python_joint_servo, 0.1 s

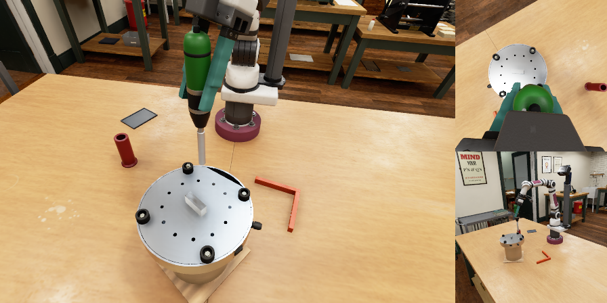R joints -2 6 88 -38 81 19, 420 -45 372, 32 -23 -92, -60 -80 -1, 35. Camera 715 33 552, -72 -6 -69, -13 99 5
arm.servo_j([-0.034, 0.106, 1.533, -0.666, 1.408, 0.338])
arm.gripper.move(0.035)

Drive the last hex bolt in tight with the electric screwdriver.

arm.servo_j([0.027, 0.090, 1.542, -0.690, 1.432, 0.354])
arm.gripper.move(0.025)
